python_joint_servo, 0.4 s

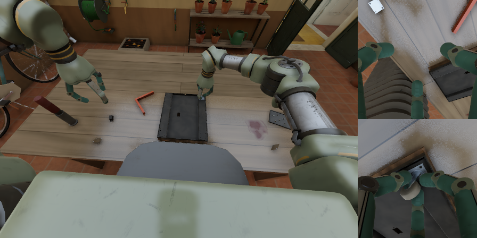R joints 85 15 -102 62 -115 89 -9, 614 -101 822, 2 0 -100, -86 -50 -2, 17, tips 0 -18 146, 10 6 143, -16 10 146. L joints 103 67 -87 120 -121 124 10, 392 339 1020, 0 -1 -100, 100 -1 0, 69, tips 0 43 147, 37 -21 146, -37 -21 146. Torso joints 339. Base. Camera 96 6 1359, 53 4 -85, 7 -100 0
right.servo_j([1.487, 0.255, -1.782, 1.077, -2.010, 1.561, -0.157])
right.gripper.move(0.017)
right.move_thumb(0.000, -0.018, 0.146)
right.move_index(0.010, 0.006, 0.143)
right.move_middle(-0.016, 0.010, 0.146)
left.servo_j([1.803, 1.175, -1.524, 2.100, -2.118, 2.170, 0.179])
left.gripper.move(0.069)
left.move_thumb(0.000, 0.043, 0.147)
left.move_index(0.037, -0.021, 0.146)
left.move_middle(-0.037, -0.021, 0.146)
torso.move(0.339)
base.move(0.000, 0.000, 0.000)

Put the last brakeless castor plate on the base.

right.servo_j([1.493, 0.258, -1.782, 1.087, -2.010, 1.565, -0.153])
right.gripper.move(0.028)
right.move_thumb(0.000, -0.022, 0.147)
right.move_index(0.019, 0.011, 0.146)
right.move_middle(-0.019, 0.011, 0.147)
left.servo_j([1.803, 1.175, -1.524, 2.101, -2.118, 2.171, 0.180])
left.move_index(0.037, -0.022, 0.146)
left.move_middle(-0.037, -0.022, 0.146)
base.move(0.000, 0.000, 0.001)
